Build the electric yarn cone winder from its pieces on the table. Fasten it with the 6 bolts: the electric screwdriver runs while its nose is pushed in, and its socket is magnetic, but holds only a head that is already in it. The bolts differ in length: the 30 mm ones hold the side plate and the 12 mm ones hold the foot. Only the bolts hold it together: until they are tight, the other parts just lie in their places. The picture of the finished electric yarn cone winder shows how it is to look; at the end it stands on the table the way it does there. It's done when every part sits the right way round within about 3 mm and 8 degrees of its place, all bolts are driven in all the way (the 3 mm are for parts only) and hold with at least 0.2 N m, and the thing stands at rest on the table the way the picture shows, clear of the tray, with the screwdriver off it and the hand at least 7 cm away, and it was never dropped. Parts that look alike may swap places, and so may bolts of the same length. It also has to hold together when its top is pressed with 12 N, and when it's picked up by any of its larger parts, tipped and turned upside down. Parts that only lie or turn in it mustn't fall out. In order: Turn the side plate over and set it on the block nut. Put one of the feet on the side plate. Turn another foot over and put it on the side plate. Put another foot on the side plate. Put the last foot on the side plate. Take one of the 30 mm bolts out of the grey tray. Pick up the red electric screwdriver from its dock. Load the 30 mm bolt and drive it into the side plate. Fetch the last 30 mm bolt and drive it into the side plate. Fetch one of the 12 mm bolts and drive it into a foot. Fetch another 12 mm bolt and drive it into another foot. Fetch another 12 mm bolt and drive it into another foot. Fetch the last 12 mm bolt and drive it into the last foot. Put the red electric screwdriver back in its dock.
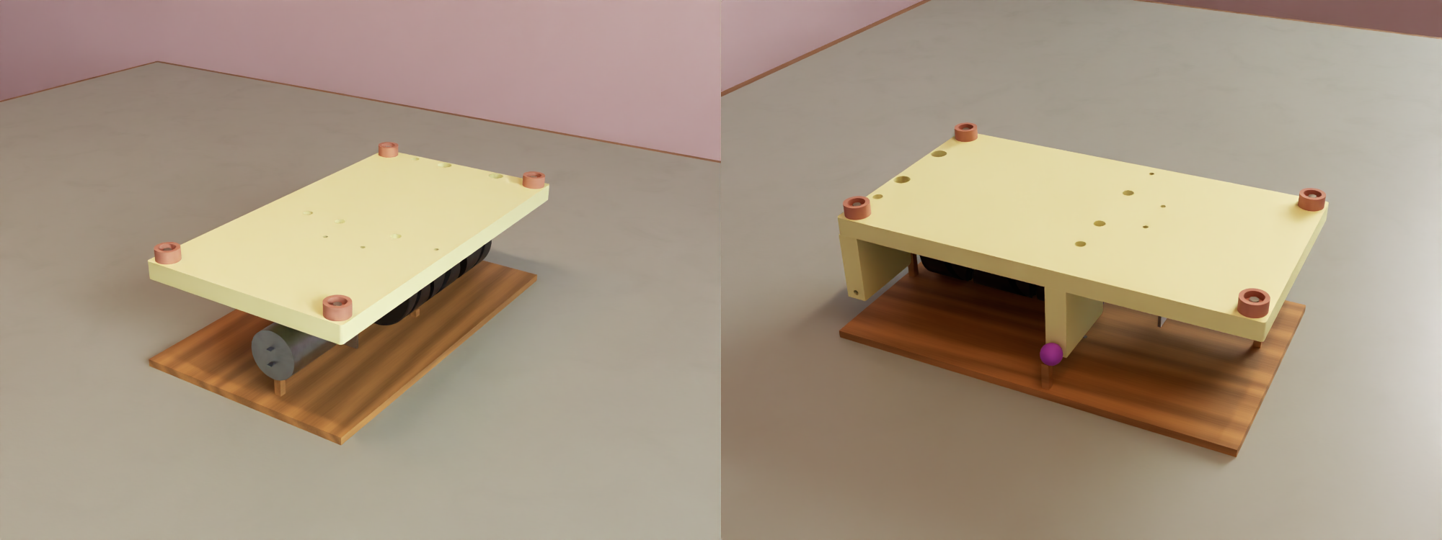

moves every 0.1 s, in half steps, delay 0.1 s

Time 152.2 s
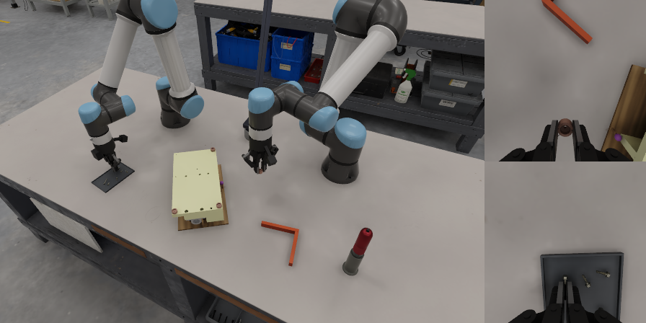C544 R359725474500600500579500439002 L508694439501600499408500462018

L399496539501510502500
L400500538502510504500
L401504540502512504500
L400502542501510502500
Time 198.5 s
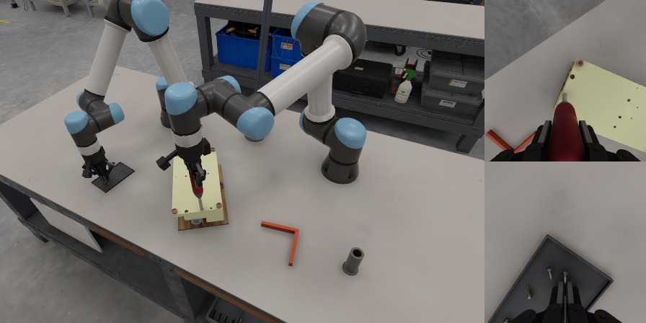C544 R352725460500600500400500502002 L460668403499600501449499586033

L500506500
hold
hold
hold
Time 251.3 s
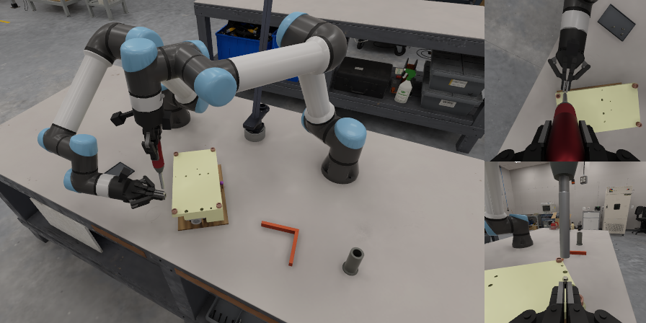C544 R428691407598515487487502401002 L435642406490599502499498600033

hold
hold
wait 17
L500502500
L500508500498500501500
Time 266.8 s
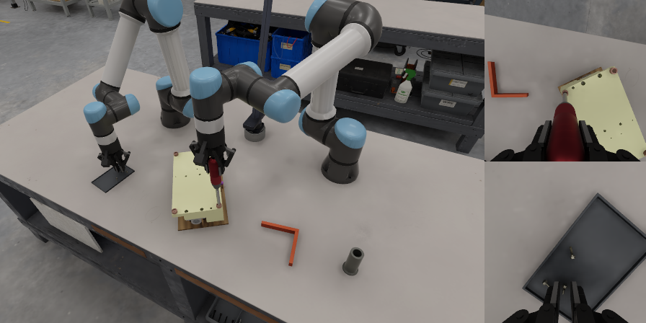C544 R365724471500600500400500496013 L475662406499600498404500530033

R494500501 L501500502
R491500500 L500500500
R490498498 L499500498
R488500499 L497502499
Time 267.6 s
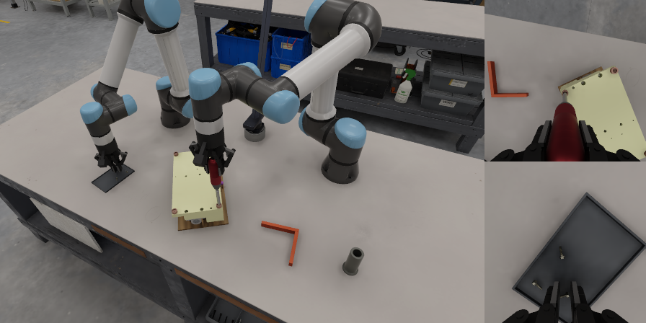C544 R362724471500600499400500496013 L474662406499600498404500530033

R498498501
R500490500
R499480498
R499470498
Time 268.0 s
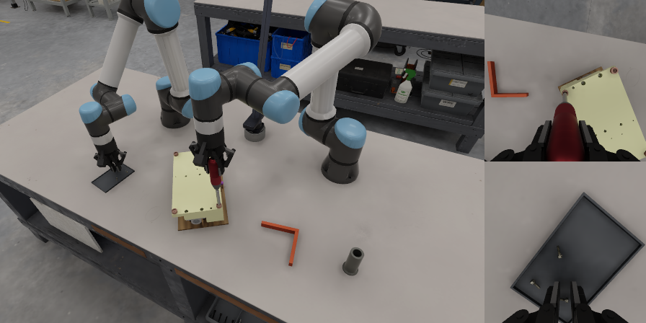C544 R361723471500600499400500496013 L474662406499600498404500530033

R497468499
R500482500
R500496500
hold
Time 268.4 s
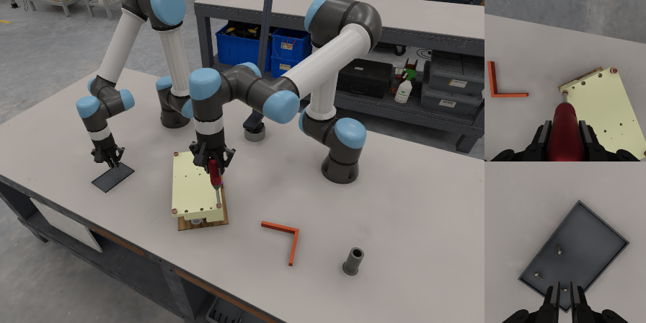C544 R361718471500600499400500496013 L474662406499600498404500530033

hold
hold
hold
hold
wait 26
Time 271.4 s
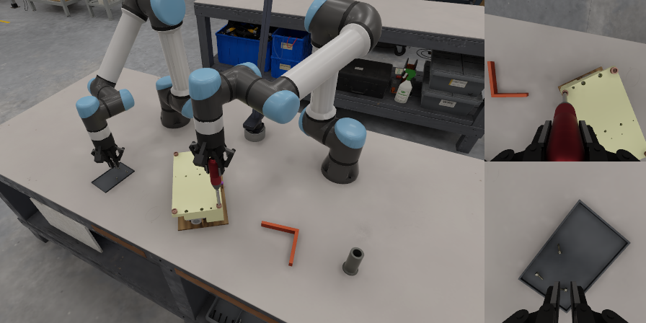C544 R361718471500600499400500496013 L474662406499600498404500530033

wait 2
L500498500
L500494500
hold
L497494499
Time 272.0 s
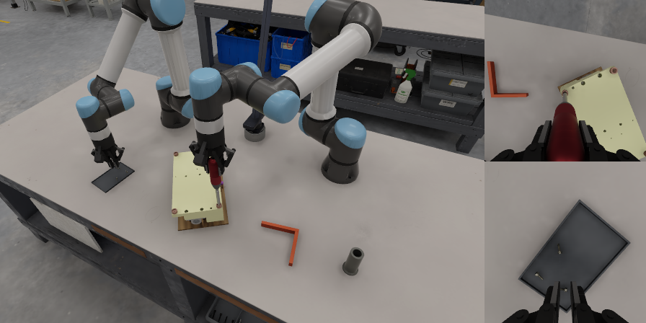C544 R361718471500600499400500496013 L474662406499600498404500530033

hold
L499498498
L500502500
hold
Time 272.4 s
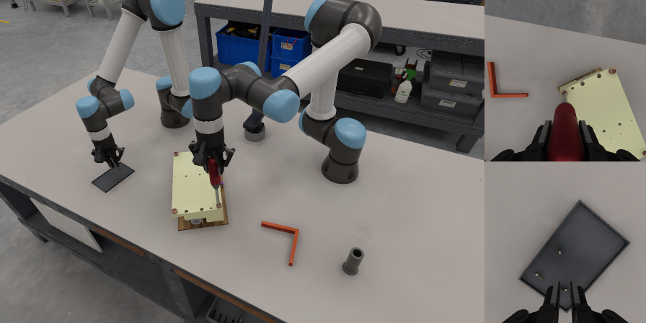C544 R361718471500600499400500496013 L474661406499600498404500530033

L500500500
L502500499
hold
L501502502
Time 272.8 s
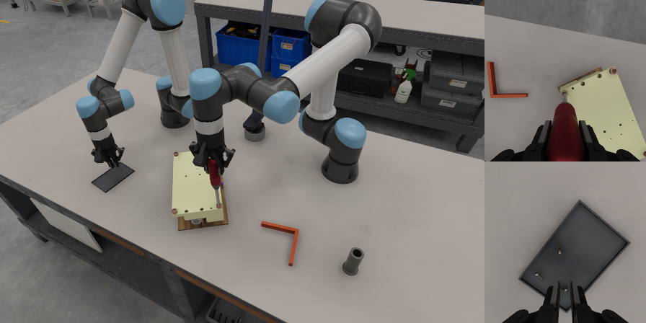C544 R361718471500600499400500496013 L474662406499600498404499530033

hold
hold
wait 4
L500500500
L502504499
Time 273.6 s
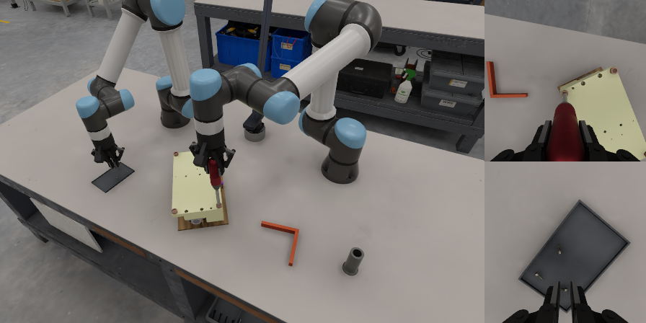C544 R361718471500600499400500496013 L474662406499600498404500530033

L502504499
L500504500
L501504502
L501506502
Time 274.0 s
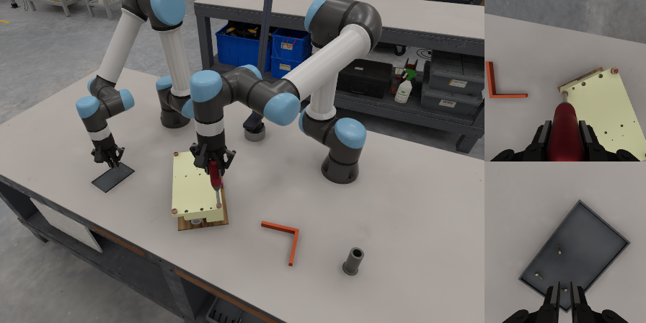C544 R361718471500600499400500496013 L474664406499600498404499530033

L500506500
L499508498
hold
L500506500
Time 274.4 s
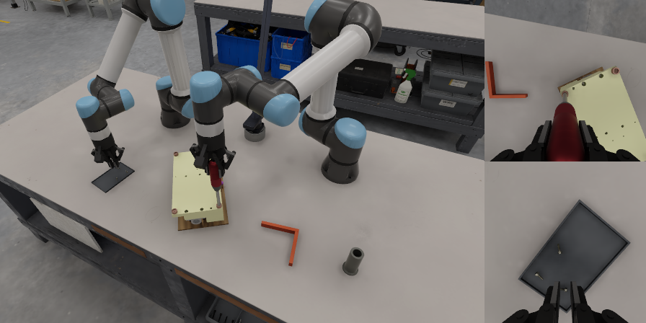C544 R361718471500600499400500496013 L475664406499600498404500530033

L500506500
hold
hold
hold
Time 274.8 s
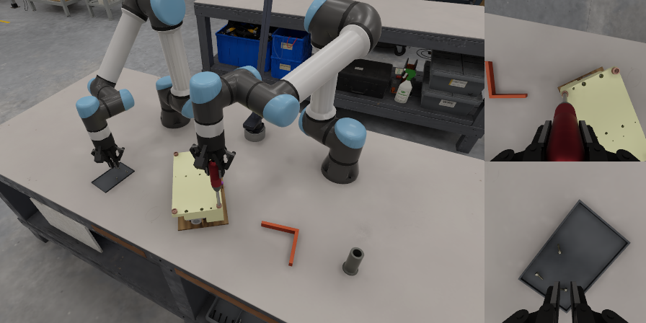C544 R361718471500600499400500496013 L474664406499600498404500530033

hold
L501506502
hold
L500506500
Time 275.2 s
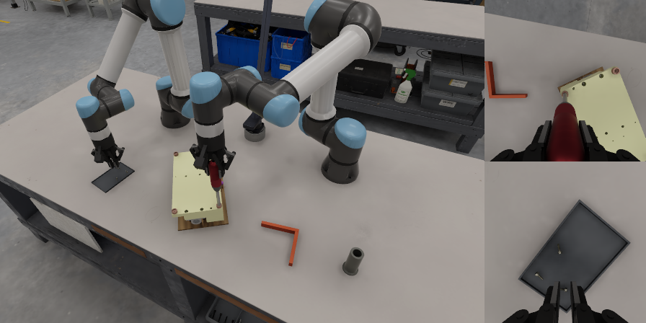C544 R361718471500600499400500496013 L475664406499600498404500530033

hold
hold
hold
hold
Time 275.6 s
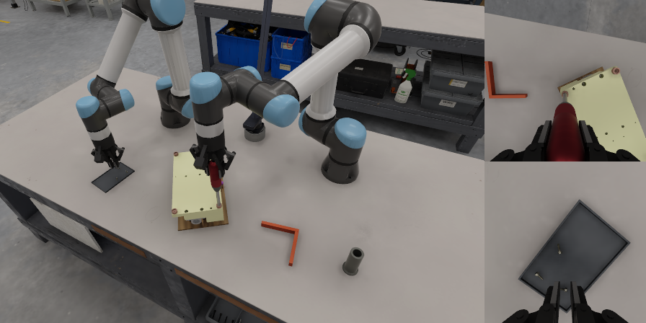C544 R361718471500600499400500496013 L474664406499600498404500530033

hold
hold
L500506500
hold
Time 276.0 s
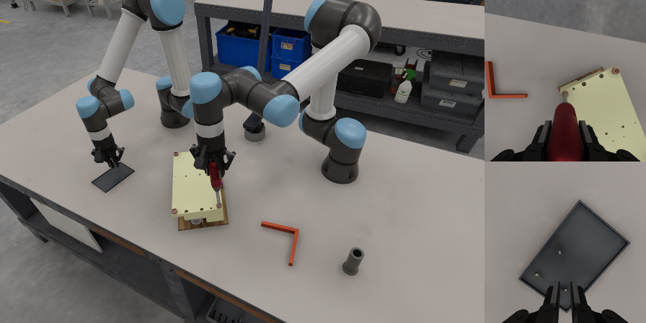C544 R361718471500600499400500496013 L474664406499600498404500530033

hold
hold
hold
hold
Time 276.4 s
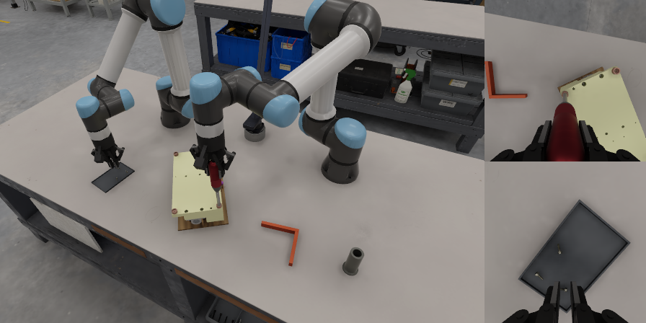C544 R361718471500600499400500496013 L474665406499600498404500530033

hold
hold
hold
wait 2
R500500500501500502496
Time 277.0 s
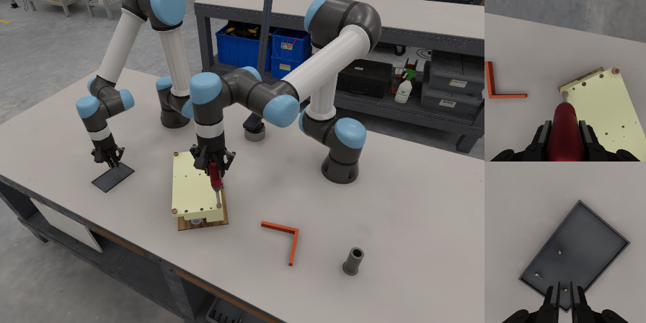C544 R361718471500600499400500496013 L474665406499600498404500530033

R503500501501494502500
R505500502500486500500 L500506500
R508498503499478498500
R511498503500472500500
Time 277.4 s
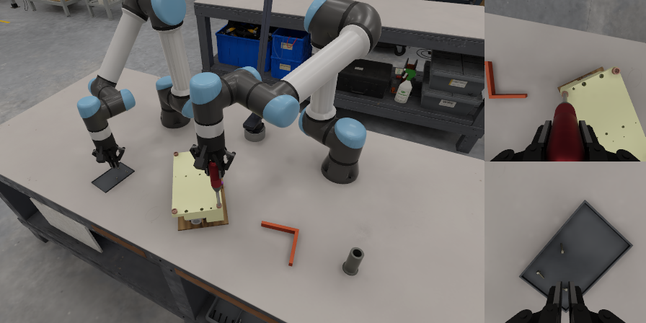C544 R361718471500600500400500491008 L474665406499600498404500530033

R513498503500468500500 L500506500
R513498503500466500500
R511498503500466500500
R511500503500466500500 L500506500
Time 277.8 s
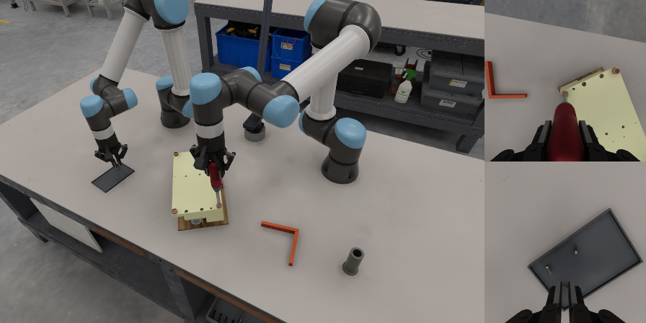C544 R364717472500600500405500468008 L474665406499600498404500530033

R512500501500466500500
R511500499500466500500 L500508500
R510502502500464500500
R509506504500466500500 L500506500
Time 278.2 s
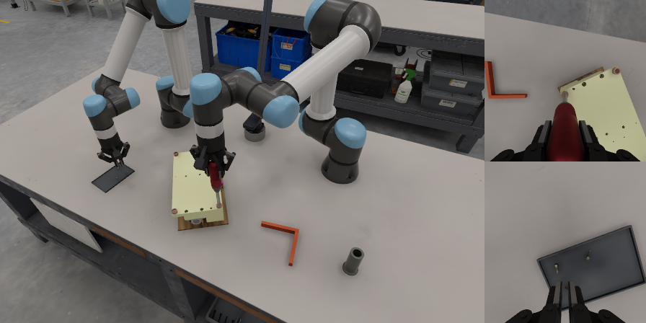C544 R367717472500600500419500442008 L474665406499600498404500530033

R508506503500470500500
R508508503502472499500 L502506499
R505514502502480499500
R503522501499490498500
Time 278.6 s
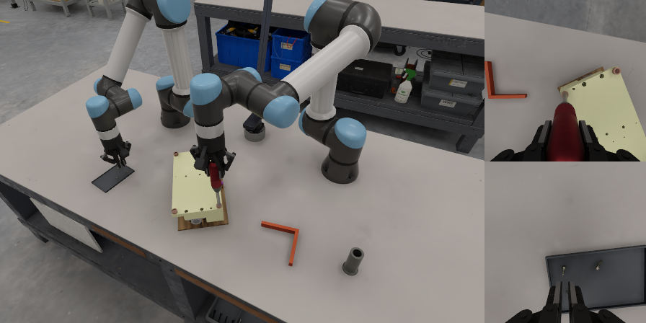C544 R368719473500600500434500425008 L475665406499600498404499530033

R503518501
L499506498
hold
hold
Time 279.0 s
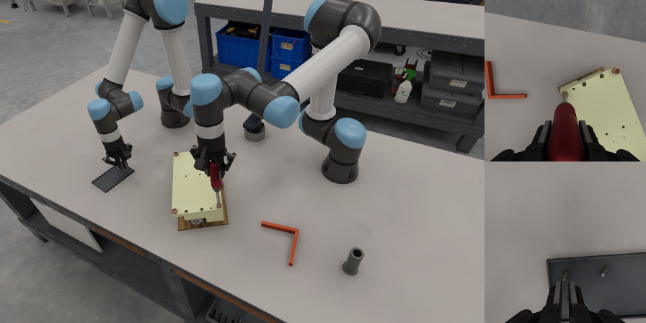C544 R369722473501600500435500424008 L474665406499600499404500530033

L500506500
L501506502
hold
hold
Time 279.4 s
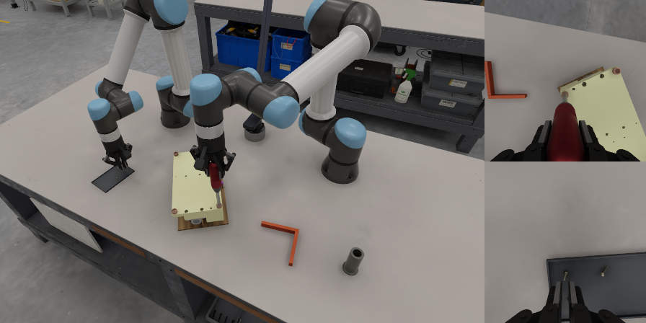C544 R369722473501600500435500424008 L475665406499600498404500530033

hold
hold
L500506500
L500508500
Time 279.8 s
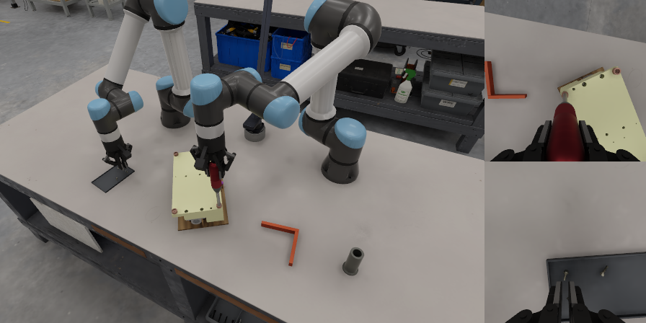C544 R369722473501600500435500424008 L475665406499600498404500529033

hold
hold
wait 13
L500504500
R500506500 L498494501
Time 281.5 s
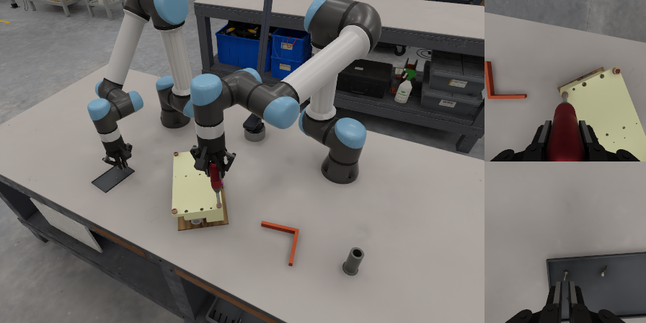C544 R369722473501600500435500424008 L475666406499600498404500530033

R500514500 L497482499
R500516500 L497476499
R499512498 L500470500
R499508498 L500478500
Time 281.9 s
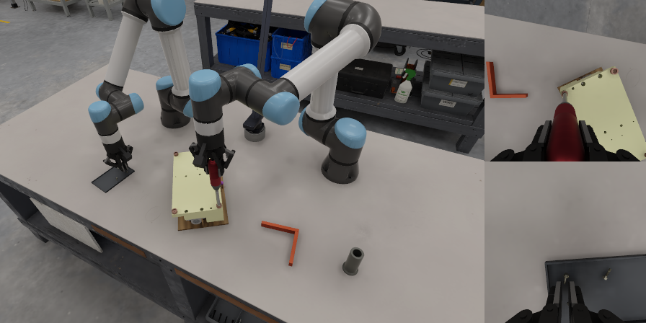C544 R369724473501600500435500424008 L474663406499600498404500530033

hold
R501504502 L500498500
R502502499
R502502499
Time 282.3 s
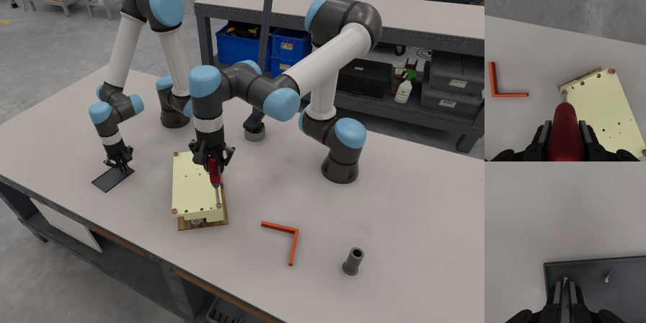C544 R369725473501600500435500424008 L474660406499600498404500530033

R500502500
hold
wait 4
R498502501501500502495
hold
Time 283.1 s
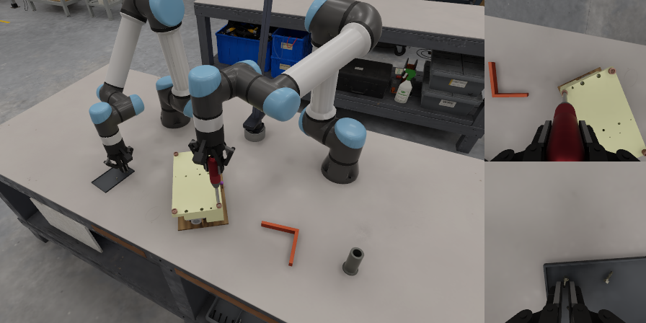C544 R369725473500600500435500424008 L474660406499600498404500530033

R500502500500500500500
hold
hold
hold
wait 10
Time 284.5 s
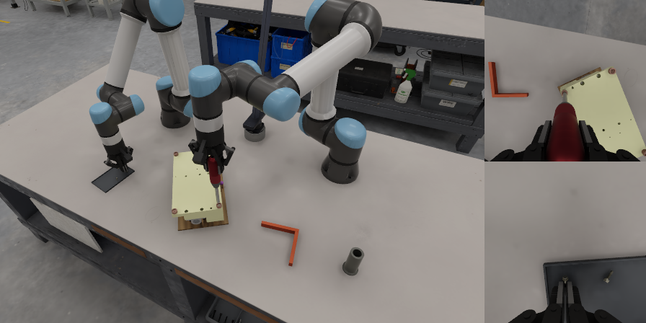C544 R369725473500600500435500424002 L474660406499600498404500530033

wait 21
R502496499
R506478495499500498500 L502496499
R518462486495498491500 L496488502
R536454470492494480500 L480470508501500502500
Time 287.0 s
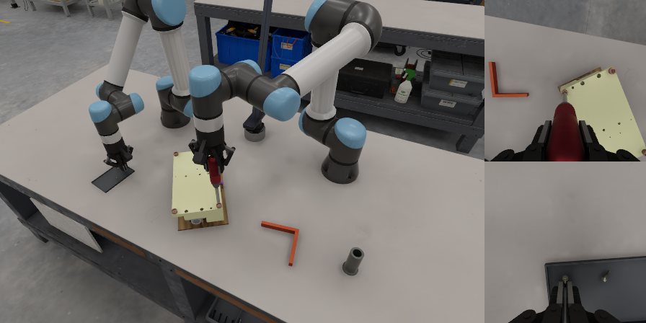C544 R370722472501600499435500424002 L474660406499600498404500530033

R553456459489490470500 L456454516502500504500
R559462454487488466500 L434446525500500504500
R561468453484488465500 L418446533501500506500
R561472453483488464500 L412452539502500508500
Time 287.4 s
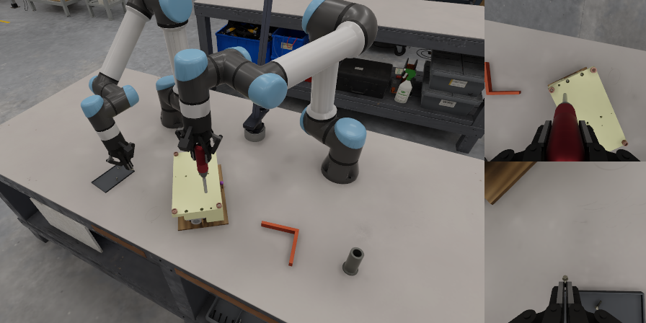C544 R381714463522597492442506419002 L463650410496600498405497530033

R559474454485488463500 L415458540502500508500
R557474453485488463500 L420462537501500506500
R557476453485488463500 L434472529501500506500
R555478454483490464500 L460494518
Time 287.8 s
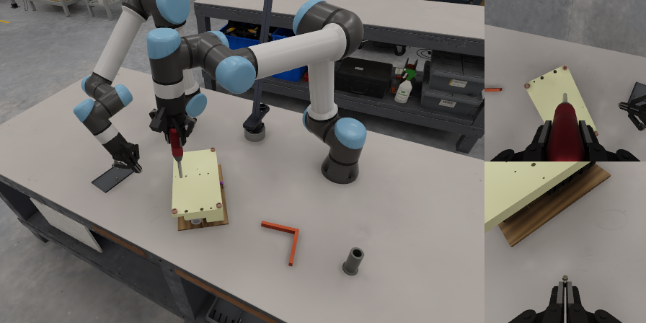C544 R392709455543589486451510414002 L447642418492600499405493530033

R554482456483490464500 L480508506
R554482456485488463500
R556482455485488463500 L500502500
R556480455483488464500
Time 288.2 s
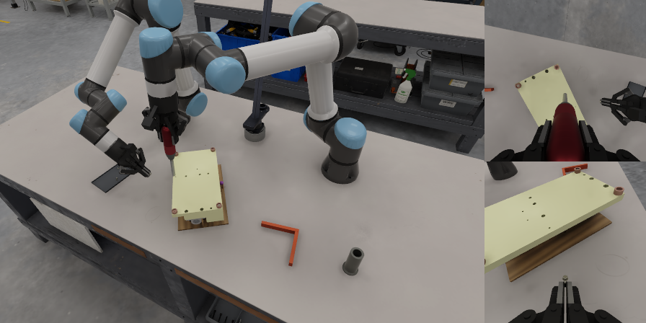C544 R406704444568571482463512408002 L441642420491600499405491530033

R555480458483490464500
R556478455485488463500
R555476454485488463500
R557474453485488463500
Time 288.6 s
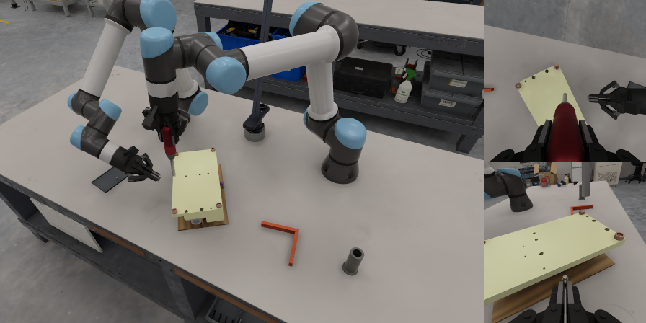C544 R416700436584552482472510404002 L441642420490600499405491529033

R558474452485490463500
R560474451486490464500
R551476455486490469500
R541482465490494476500
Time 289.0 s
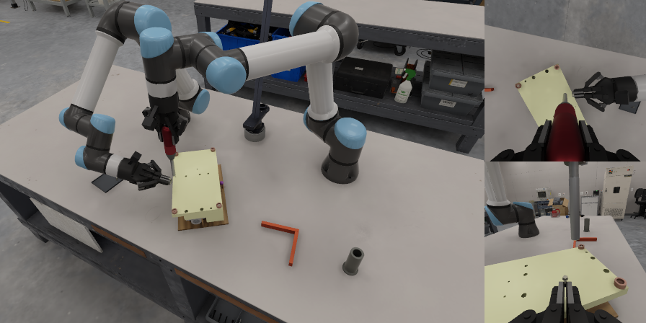C544 R431693425596524486484505401002 L441642420491600499405491530033

R527488479494496485500
R513496491
R503500496 L500498500
hold
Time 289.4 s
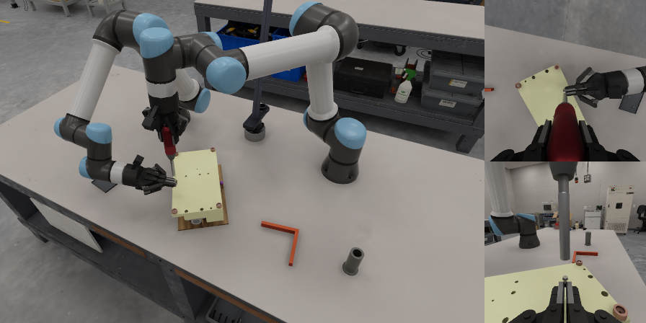C544 R435691421598515488487503401002 L441642420490600499405491529033

hold
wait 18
L497506499
L496516500499500498500
L496522502498500496500
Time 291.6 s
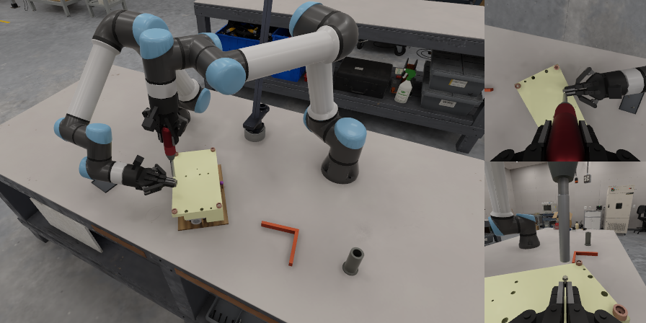C544 R435691421598515488487503401002 L441643420491600499405491529033

L496518502498500496500
L498512501
R500498500 L500508500
L500504500
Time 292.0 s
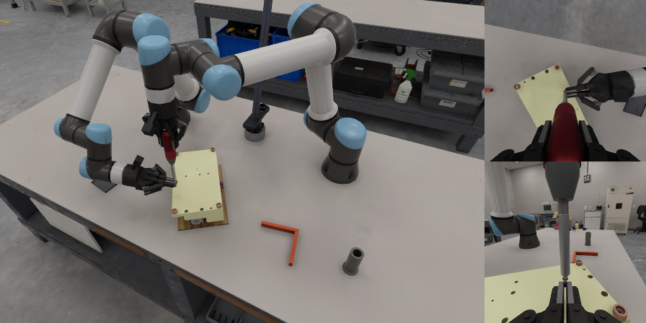C544 R435691421598515488487503401002 L440647420493600498405494530033

L500502500
L499502498
hold
hold
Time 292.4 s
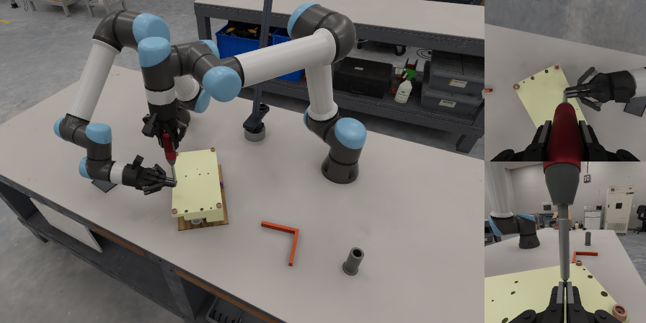C544 R435691421598515487487503401002 L440648420493600499405494530033

L498500501
hold
L498500501500502500500
L496500502499514498500
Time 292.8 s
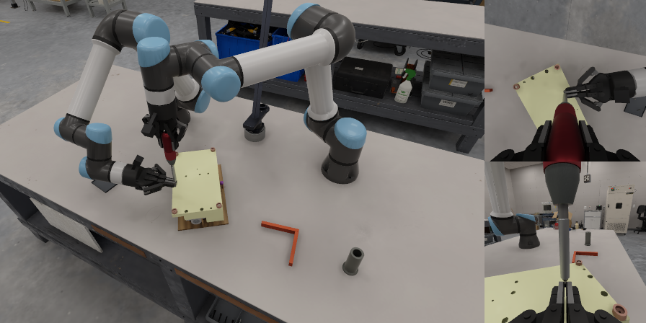C544 R435691421598515488487503401002 L440648420493600499405494530033

L494500501498530496500
L494502501498538496500
L494502501499538498500
L494502501499538498500
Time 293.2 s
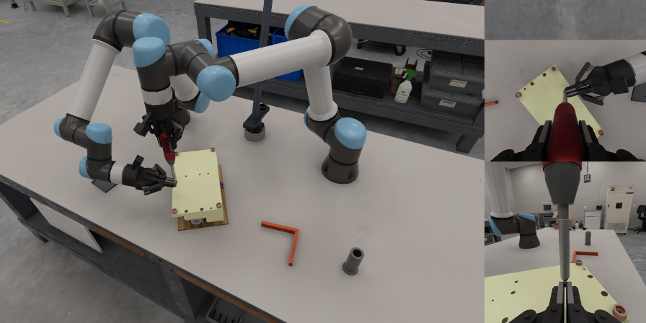C544 R435691421598516488487503401002 L439648420496600499413497550033

L494502501499538498500
L496502502499538498500
L498500501500538500500
L497500499500538500500
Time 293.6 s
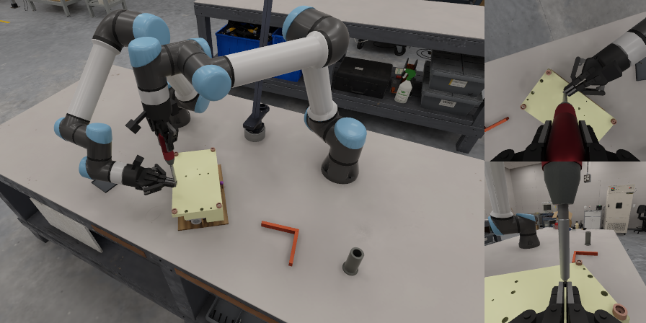C544 R435691421598516488487503401002 L438648421498600499431499572033

L496500500499538498500
L496502500499538498500
L496502500501538497500
L495502498502538499500
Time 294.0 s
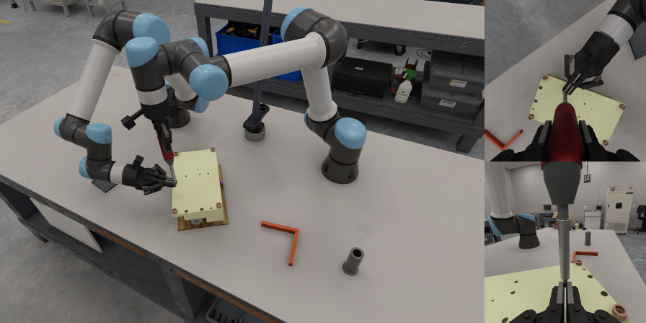C544 R435691421598515487487503401002 L438648421499600499452500588033

L496502500500538500500
L496502500500538500500
L497502499500538500500
L499502498502538499500
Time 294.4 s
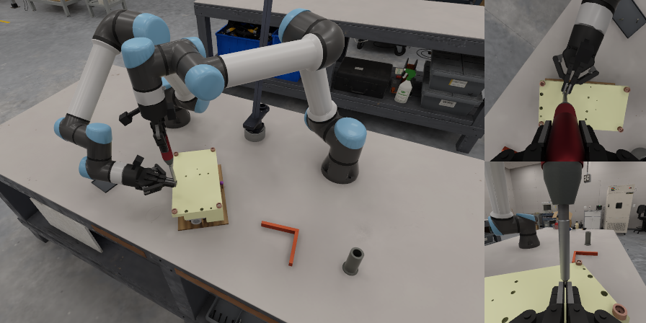C544 R435691421598516487487503401002 L437648420501600500483500598033

L500500500500536500500
L500502500500518500500
L503502501498498501500
L502502499
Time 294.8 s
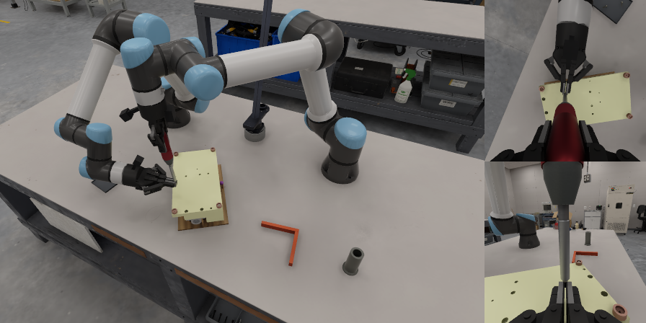C544 R435691421598516488487503401002 L436648420501600500501500600033

L500500500500496500500
hold
hold
hold
hold
